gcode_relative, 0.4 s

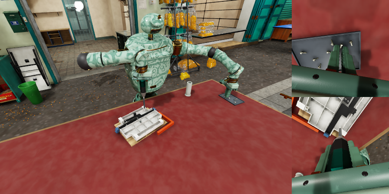R 428 -201 192, 0 1 -100, -50 -87 0, 33. L 543 441 16, 0 0 -100, -91 40 0, 7. Base. Camera 1079 -452 598, -77 32 -55, 41 91 -5

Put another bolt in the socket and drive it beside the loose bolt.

T1 G91 G1 X-1.2 Y1.0 Z-2.6 A0.0 B0.0 C0.0 S0.0
T2 G91 G1 X0.0 Y0.9 Z-1.7 A0.0 B0.0 C0.0 S8.5
